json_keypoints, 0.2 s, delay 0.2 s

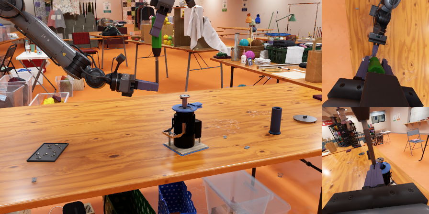R 250 -14 986, 51 84 -16, 86 -52 0, 2. L 251 -13 1175, -16 -30 -94, -88 48 0, 37. Base. Camera 1160 -602 1236, -79 53 -29, 56 83 -1
{"right": {"points": [188.5, -115.8, 1005.2, 240.7, -8.9, 986.4, 259.2, -20.1, 986.4]}, "left": {"points": [270.2, 23.2, 1288.1, 226.0, 0.5, 1175.2, 275.8, -26.7, 1175.4]}, "base": [0.0, 0.0, 0.000]}

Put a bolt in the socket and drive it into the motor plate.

{"right": {"points": [188.6, -115.8, 1005.7, 241.5, -9.2, 987.4, 258.7, -19.6, 987.4]}, "left": {"points": [269.9, 22.8, 1282.8, 230.3, -2.1, 1169.9, 271.3, -24.5, 1170.1]}, "base": [0.1, -0.2, 0.000]}
